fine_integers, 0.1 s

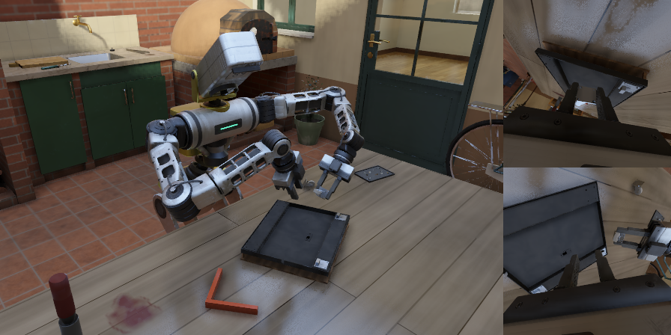R 412 12 170, -2 49 -87, -33 82 47, 30. L 395 171 96, 0 -69 -72, 95 22 -21, 33. Base. Camera 1088 -811 748, -66 62 -43, 68 73 1
41187,1161,17038,-5094,29359,7777,3023,39497,17054,9581,15155,20784,-8344,3289,0,0,0

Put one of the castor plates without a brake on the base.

40151,-1256,17904,-946,30153,8696,3023,39490,11998,10626,14359,19378,-9752,0,-6,0,-3
